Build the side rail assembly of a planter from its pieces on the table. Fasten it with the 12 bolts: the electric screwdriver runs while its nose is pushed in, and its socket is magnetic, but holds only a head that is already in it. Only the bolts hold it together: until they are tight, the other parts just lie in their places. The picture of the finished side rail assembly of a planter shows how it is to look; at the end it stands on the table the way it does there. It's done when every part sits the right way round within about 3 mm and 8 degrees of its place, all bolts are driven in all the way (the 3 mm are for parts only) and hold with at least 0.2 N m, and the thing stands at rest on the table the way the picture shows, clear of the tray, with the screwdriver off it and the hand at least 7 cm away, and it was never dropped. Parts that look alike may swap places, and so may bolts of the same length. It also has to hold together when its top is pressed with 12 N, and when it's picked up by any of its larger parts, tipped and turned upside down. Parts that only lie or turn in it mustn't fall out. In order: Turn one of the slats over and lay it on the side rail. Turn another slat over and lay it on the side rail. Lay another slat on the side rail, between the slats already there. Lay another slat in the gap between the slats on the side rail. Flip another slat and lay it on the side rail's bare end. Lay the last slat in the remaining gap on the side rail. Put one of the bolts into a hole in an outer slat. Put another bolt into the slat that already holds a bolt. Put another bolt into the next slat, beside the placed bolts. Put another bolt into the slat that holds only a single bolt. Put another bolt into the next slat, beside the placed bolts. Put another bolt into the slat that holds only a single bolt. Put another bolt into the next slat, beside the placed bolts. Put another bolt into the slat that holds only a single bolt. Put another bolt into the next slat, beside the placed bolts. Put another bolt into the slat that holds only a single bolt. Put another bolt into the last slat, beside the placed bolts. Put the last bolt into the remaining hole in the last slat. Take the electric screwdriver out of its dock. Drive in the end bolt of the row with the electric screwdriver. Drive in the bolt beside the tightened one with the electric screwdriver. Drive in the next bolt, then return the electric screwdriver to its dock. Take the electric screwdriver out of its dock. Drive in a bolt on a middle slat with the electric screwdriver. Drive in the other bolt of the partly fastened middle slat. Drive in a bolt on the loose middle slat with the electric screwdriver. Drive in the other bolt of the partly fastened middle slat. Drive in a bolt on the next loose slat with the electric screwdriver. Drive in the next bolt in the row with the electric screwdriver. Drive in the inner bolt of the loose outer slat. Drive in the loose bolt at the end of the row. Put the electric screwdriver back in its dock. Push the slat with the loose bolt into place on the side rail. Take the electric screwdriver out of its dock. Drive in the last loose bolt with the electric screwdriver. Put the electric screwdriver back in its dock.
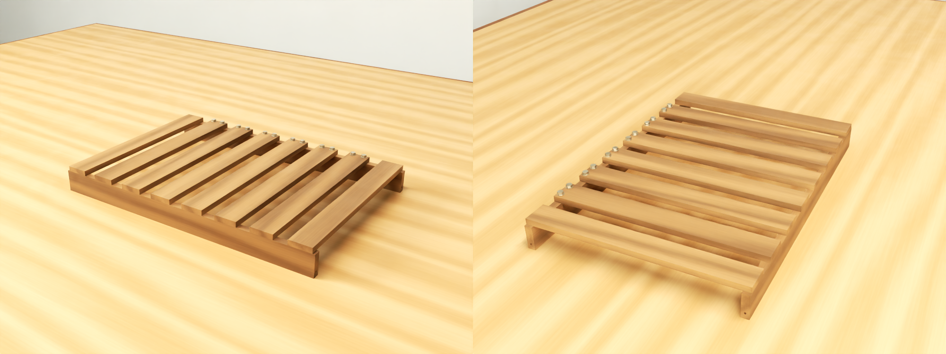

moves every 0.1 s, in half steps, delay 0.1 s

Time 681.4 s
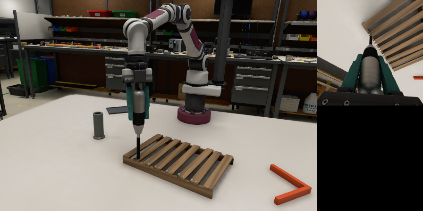C518 R489564411506598482595500532036

R500498500
R500502500
R500504500
R500504500
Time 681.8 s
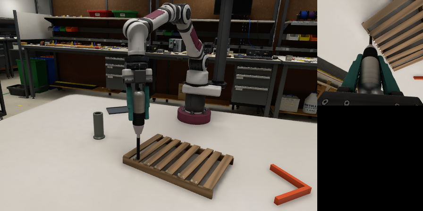C518 R489565411506598482595500532036

hold
hold
hold
hold
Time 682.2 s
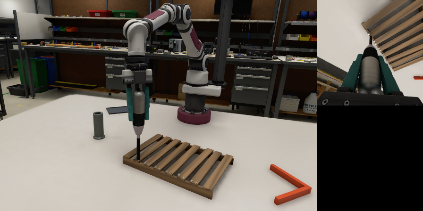C518 R489565411506598482595500532036

hold
hold
hold
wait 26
R500498500
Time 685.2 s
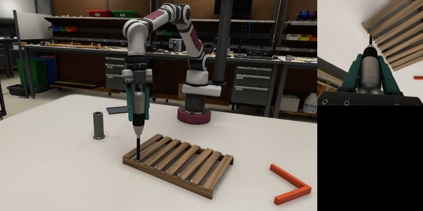C518 R489565411506598482595500532036

R500492500
R500492500
hold
hold
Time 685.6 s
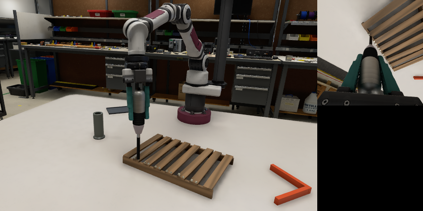C518 R489564411506598482595500532036

hold
hold
hold
hold
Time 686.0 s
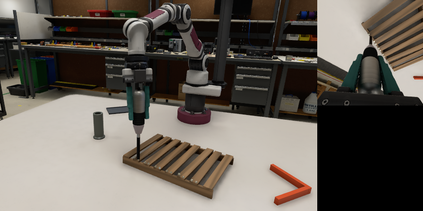C518 R489564411506598482595500532036

hold
hold
hold
hold
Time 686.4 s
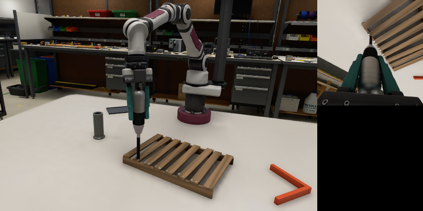C518 R489564411506598482595500532036

R500500500
R500504500
R499504501
R499504501
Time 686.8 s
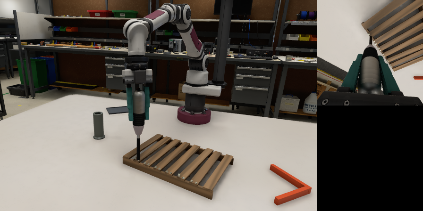C518 R489565411506598482595500532036

hold
hold
hold
hold
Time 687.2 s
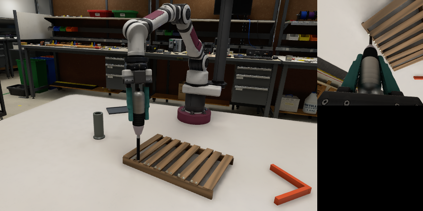C518 R489565411506598482595500532036

hold
hold
hold
hold
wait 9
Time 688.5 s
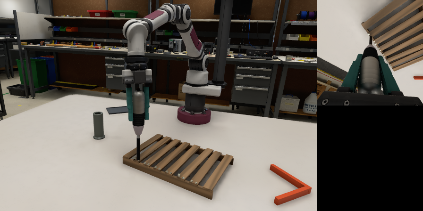C518 R489565411506598482595500532036

hold
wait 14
R500498500
R499494499
R499494499
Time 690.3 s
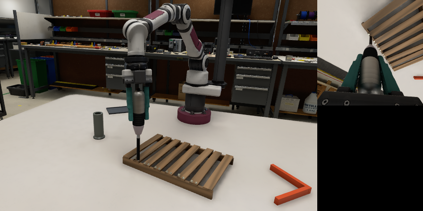C518 R489565411506598482595500532036

hold
hold
hold
hold
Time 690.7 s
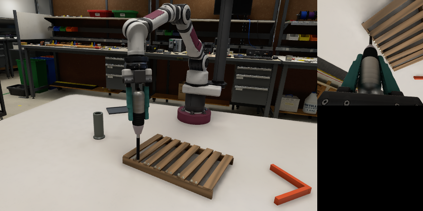C518 R489565411506598482595500532036

hold
hold
hold
hold
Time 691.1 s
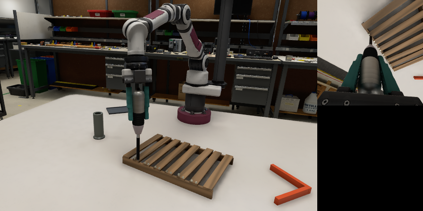C518 R489565411506598482595500532036

R499496501
hold
R501502501
R501506501
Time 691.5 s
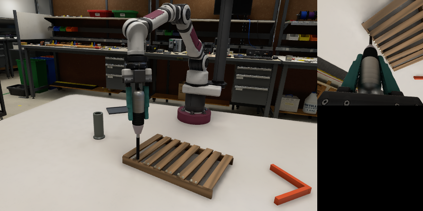C518 R489565411506598482595500532036

R500504500
R500506500
hold
hold
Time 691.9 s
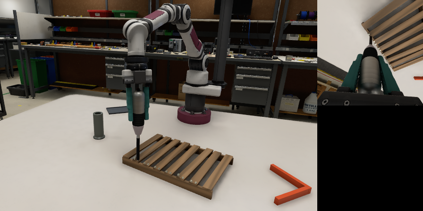C518 R489565411506598482595500532036

hold
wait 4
R500502500
hold
hold
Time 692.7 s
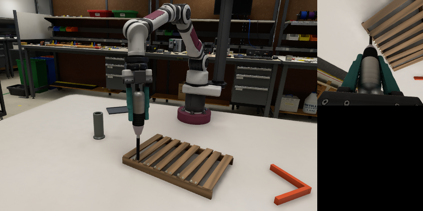C518 R489565411506598482595500532036

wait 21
R500502500
R500496500
R500492500
hold
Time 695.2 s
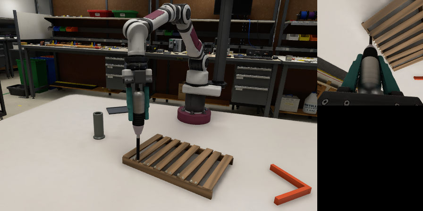C518 R489565411506598482595500532036

hold
hold
hold
hold
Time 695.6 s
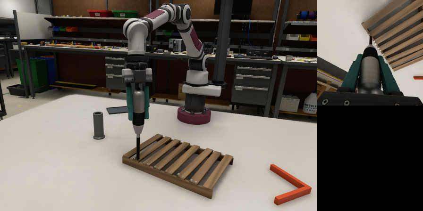C518 R489564411506598482595500532036

hold
hold
hold
hold
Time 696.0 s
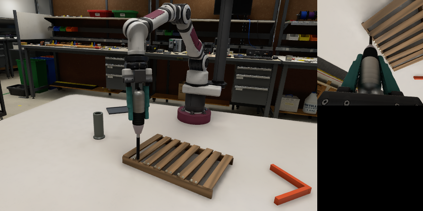C518 R489564411506598482595500532036

hold
hold
R500502500
R500504500
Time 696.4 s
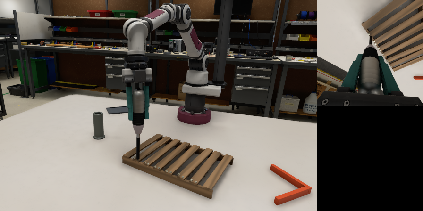C518 R489565411506598482595500532036

R499504501
R499506501
hold
hold
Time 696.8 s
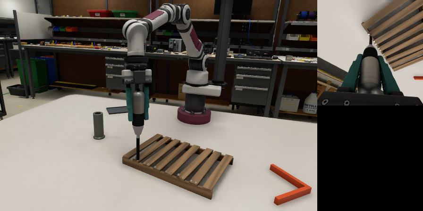C518 R489565411506598482595500532036

hold
hold
hold
hold
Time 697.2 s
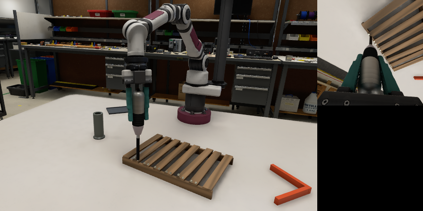C518 R489565411506598482595500532036

R500502500
hold
R501502501
hold
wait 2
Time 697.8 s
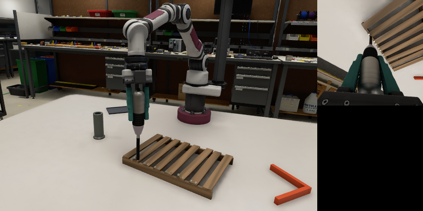C518 R489565411506598482595501532036

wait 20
R500500500
R500494500
R500492500
hold
hold
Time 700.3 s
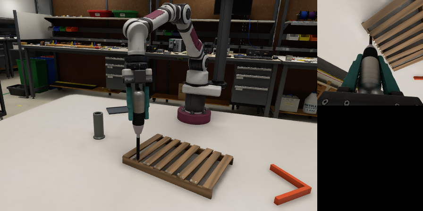C518 R489564411506598482595500532036

hold
hold
hold
hold
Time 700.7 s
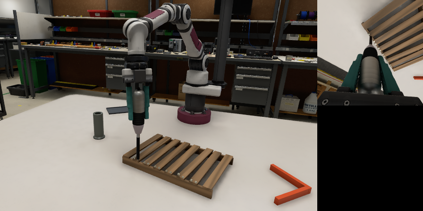C518 R489564411506598482595500532036

hold
hold
hold
hold
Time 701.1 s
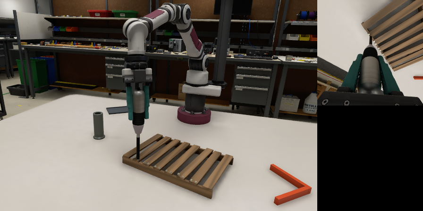C518 R489564411506598482595500532036

R500500500
R500504500
R499504501
R499504501
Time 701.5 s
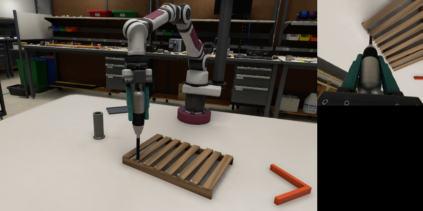C518 R489565411506598482595500532036

hold
hold
hold
hold
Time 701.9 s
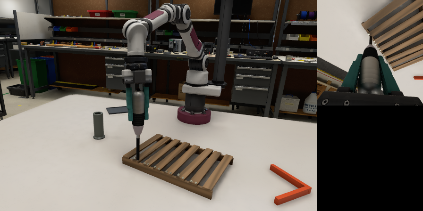C518 R489565411506598482595500532036

hold
hold
hold
R500502500
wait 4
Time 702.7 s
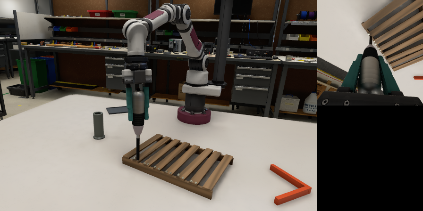C518 R489565411506598482595500532036

hold
hold
hold
hold
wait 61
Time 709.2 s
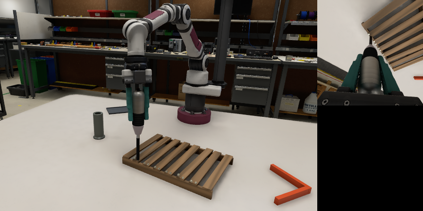C518 R489565411506598482595500532036

hold
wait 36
R500504500
R500506500
R500508500
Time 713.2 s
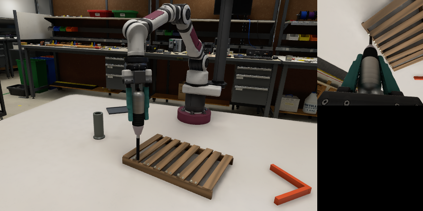C518 R489565411506598482595500532036

R501508499
hold
hold
hold
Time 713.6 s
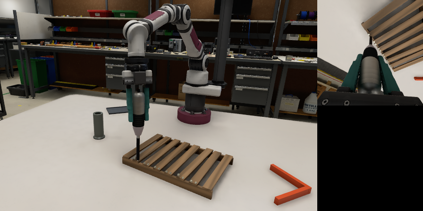C518 R489566411506598482595500532036

hold
hold
hold
hold
